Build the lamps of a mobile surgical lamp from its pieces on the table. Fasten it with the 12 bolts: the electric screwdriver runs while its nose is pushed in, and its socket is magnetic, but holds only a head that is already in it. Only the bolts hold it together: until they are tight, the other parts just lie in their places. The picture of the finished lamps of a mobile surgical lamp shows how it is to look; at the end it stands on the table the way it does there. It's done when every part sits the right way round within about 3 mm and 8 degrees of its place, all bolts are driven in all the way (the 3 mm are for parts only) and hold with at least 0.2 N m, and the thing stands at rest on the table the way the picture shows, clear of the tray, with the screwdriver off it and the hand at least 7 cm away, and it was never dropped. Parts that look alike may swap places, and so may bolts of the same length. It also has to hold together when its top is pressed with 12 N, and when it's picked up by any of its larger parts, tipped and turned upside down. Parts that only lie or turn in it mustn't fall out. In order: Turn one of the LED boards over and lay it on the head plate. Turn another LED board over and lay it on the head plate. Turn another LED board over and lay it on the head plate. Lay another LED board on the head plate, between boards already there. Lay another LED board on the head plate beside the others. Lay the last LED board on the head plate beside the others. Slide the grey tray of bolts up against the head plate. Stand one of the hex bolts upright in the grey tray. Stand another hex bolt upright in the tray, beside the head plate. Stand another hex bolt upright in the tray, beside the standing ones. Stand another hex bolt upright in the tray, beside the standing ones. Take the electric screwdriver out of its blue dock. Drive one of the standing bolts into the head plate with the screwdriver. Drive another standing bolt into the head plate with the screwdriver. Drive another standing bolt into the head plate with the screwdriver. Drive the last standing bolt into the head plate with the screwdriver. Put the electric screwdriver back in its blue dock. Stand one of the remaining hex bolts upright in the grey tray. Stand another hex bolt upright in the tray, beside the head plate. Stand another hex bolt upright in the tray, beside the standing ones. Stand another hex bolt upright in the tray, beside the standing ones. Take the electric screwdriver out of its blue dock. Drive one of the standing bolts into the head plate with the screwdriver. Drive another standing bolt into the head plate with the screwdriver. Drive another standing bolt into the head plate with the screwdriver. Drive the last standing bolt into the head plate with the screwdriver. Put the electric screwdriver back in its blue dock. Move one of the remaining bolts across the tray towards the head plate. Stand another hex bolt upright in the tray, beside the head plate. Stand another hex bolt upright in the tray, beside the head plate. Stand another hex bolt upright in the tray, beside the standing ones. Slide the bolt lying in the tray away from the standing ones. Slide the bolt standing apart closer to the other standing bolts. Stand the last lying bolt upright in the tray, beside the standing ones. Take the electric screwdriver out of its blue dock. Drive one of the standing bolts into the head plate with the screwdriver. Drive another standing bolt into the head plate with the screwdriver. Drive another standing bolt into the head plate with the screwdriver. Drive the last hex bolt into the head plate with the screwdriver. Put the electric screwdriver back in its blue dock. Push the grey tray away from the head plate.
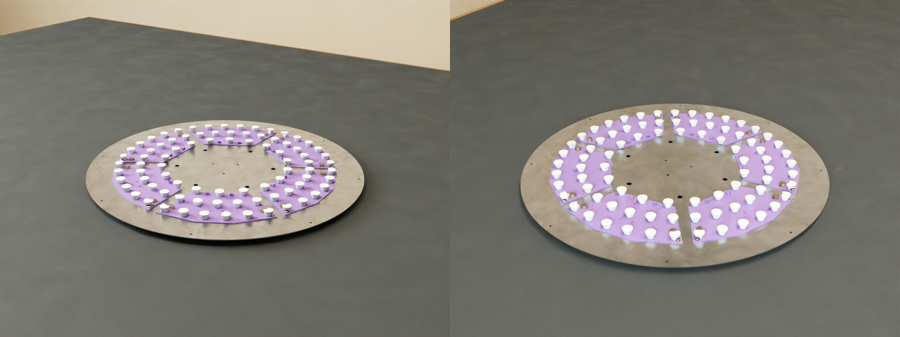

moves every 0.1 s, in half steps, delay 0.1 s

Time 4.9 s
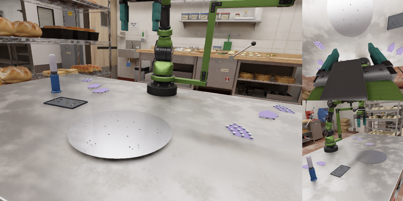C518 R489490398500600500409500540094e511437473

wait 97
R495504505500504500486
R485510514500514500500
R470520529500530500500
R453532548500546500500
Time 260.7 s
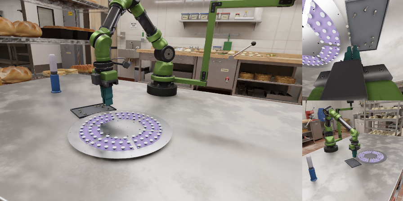C518 R460557414505600506434499575006e473453469

R507518494494520508500
R503510497499508502500
R500504500
hold
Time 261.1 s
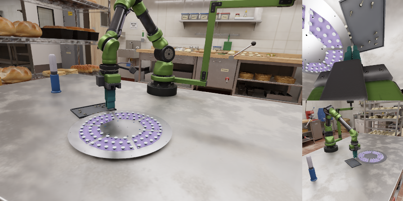C518 R462560413500600501445500584006e476451469

hold
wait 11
R498506499
R496514499498500501500
R493514496
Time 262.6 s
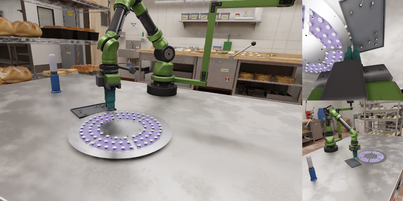C518 R462561413500600501445500584006e476451469

R490508492
R487504491
R485502492
R490500494
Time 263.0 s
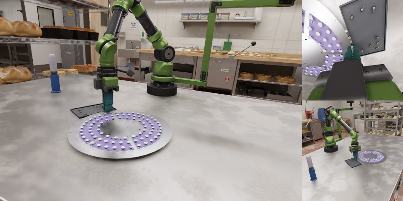C518 R460563411500600500445500584006e474453468

hold
R500500500
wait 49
R500500500500500500504
hold
hold
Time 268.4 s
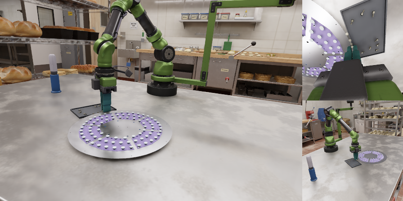C518 R458563411500600500445500584006e473454467

R500496500
R500490500500500500540
R497476505500500500540
R491464513500502500540
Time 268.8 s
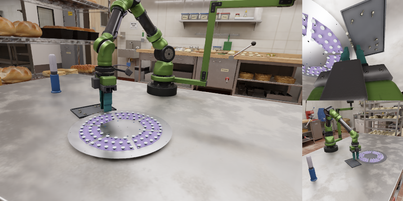C518 R458561411500600500445500584032e474453468

R474460534500506500527
R453462556500510500500
R441464572500512500500
R438466579502514499500
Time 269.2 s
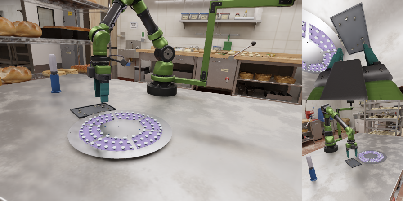C518 R451553420500600499450500586066e476449475

R437468583502514499500
R435470584500514500500e522482529
R435470582500516500500e526482512
R433468576500514500500e520488505
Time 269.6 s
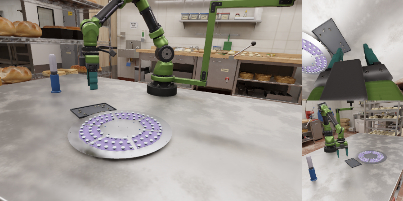C518 R435545440500600499461501592066e481443485

R434468578502514499500
R434468578502514501500e502498508
R434470580501514502500e501500502
R438468579500514500500
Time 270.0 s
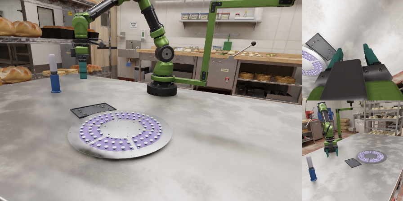C518 R421538457500600500471500596066e482442486

R436470579500516500500e485508504
R433476574500514500500
R430482556500510500500e465522495
R427488544502510501500
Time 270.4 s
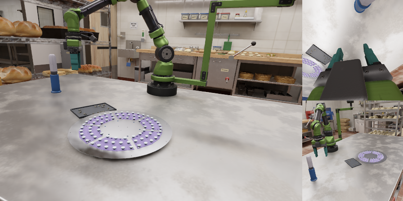C518 R408533471500600499480501598066e479444487

R429494521
R428502509500504500500
R437506498e452542482
R453506494
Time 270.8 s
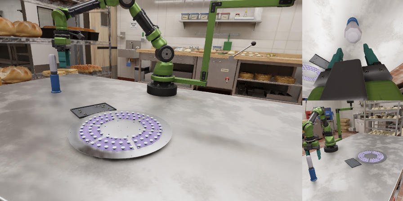C518 R391532475500600500484500599066e466454485

R473504493
hold
hold
hold
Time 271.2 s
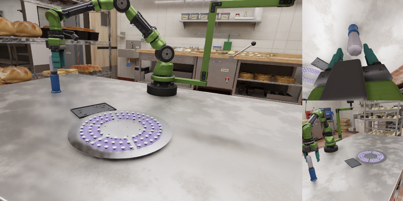C518 R388533474500600500484500599066e463457484

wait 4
R492504500500508500500
R482508503500518500500
R474512503500526500500
R470512504500532500500
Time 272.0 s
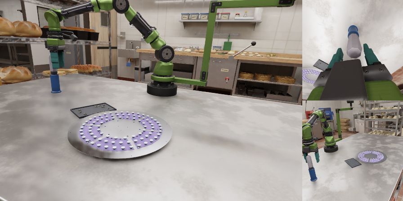C518 R386533475500600500490500600066e462458483

R472512503500532500500
R476510504501526502500
R484506502501516502500
R494502500
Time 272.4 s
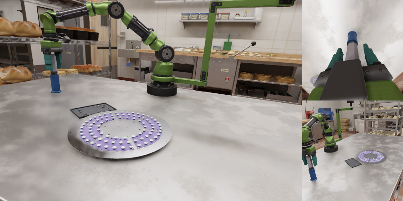C518 R380536475500600500512500599066e457465482

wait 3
R500500500500500500460
R500500500500500500460
R500500500500500500460
hold
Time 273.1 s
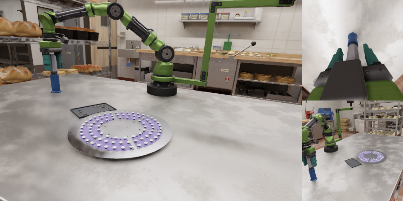C518 R379536475499600500515500599066e456465482

hold
R500500500500500500460
R500500500500500500460
hold
